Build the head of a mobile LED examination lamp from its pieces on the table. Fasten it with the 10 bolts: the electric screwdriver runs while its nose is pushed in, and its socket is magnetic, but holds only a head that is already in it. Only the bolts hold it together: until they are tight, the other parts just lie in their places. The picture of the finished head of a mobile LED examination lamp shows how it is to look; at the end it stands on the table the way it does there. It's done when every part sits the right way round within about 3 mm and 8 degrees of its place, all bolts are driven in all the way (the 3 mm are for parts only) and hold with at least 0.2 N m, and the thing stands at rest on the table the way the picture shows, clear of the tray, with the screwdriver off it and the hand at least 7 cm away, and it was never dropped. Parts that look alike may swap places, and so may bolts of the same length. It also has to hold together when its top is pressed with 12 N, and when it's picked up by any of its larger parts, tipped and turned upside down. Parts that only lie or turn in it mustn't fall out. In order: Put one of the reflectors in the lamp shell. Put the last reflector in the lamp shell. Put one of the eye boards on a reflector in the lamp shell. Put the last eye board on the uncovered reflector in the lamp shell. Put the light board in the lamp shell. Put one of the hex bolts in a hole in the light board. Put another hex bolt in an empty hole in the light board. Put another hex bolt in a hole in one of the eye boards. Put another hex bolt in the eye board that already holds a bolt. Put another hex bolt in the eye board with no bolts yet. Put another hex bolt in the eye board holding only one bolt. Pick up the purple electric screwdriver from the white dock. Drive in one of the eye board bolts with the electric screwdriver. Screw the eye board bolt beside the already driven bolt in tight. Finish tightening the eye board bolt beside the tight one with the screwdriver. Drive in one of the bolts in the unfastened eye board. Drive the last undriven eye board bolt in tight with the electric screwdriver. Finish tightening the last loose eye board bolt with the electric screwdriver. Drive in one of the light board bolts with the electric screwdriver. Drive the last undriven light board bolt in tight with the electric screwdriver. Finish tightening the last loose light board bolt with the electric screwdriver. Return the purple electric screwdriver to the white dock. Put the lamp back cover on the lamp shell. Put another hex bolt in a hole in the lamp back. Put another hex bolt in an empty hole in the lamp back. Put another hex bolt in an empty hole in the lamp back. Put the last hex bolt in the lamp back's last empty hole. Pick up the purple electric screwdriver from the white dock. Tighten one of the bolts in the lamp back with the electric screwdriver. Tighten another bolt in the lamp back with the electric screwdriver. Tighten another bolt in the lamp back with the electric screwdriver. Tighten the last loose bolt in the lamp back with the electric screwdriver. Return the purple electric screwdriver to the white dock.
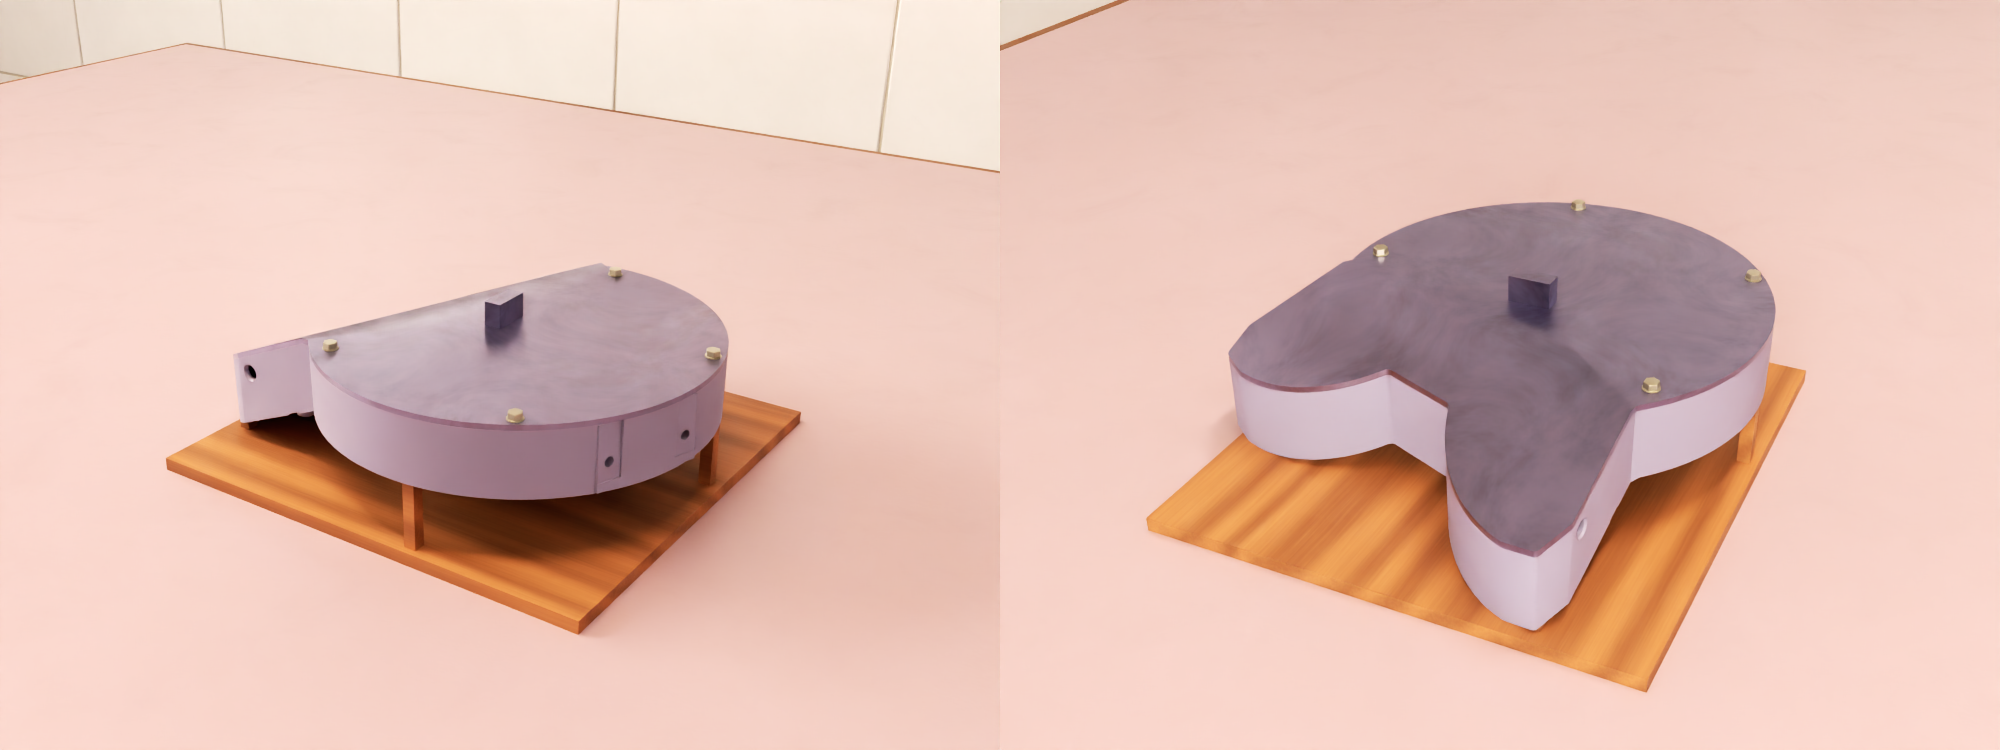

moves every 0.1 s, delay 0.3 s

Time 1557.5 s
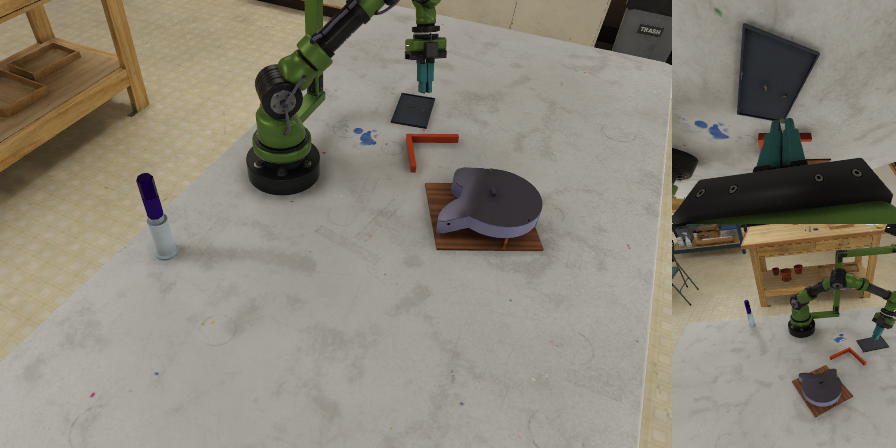C545 R565686562505593462598504522006e531599521

R516495474517497504500e498498453
R519494469516496504500
R520494466516495506500
R517495470516496507500
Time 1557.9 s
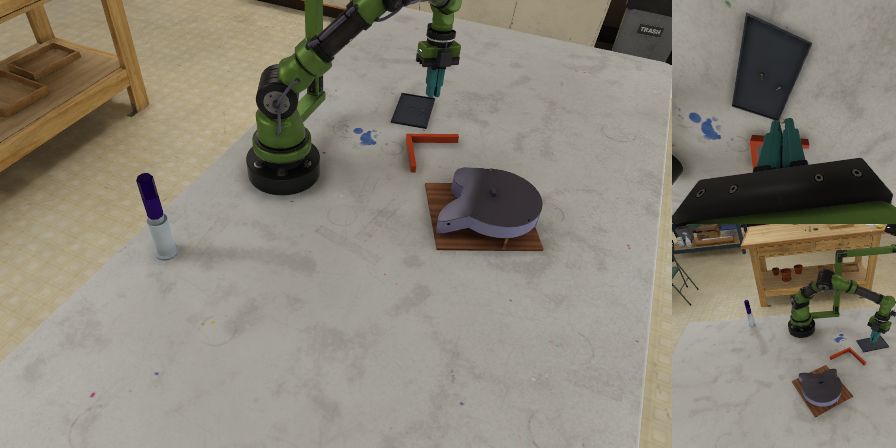C545 R569685555498599488596506526006e531596503

R513498477516497507500
R509499484516498506500
R508499487517499506500e504521468
R507500489517499505500
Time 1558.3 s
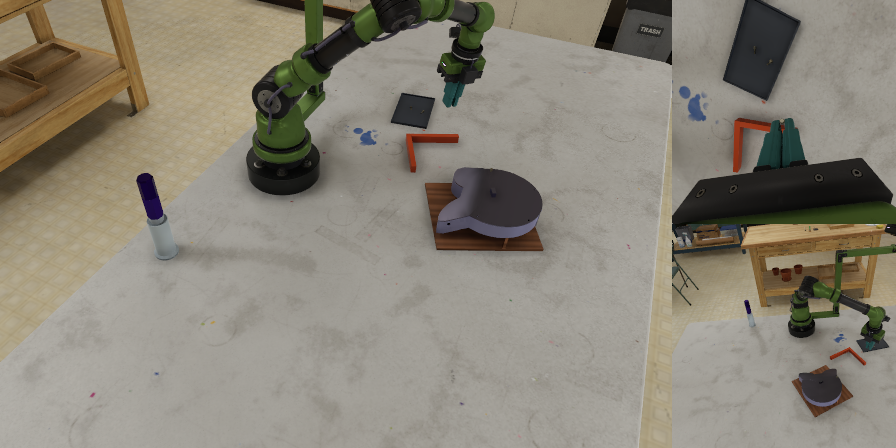C545 R577682541490599512594506533006e530598483

R506501490517499505500
R506505491517499504500
R506512492517500504500
R505519494514500503500
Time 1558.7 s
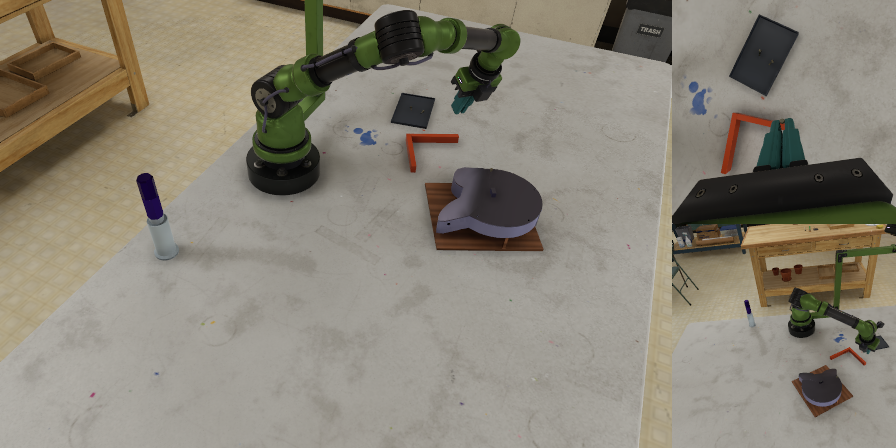C545 R580682535481591537593504537006e532607469

R503525496509500502500e506530486
R501525497504500501500
R500521499
R500514500500500500500
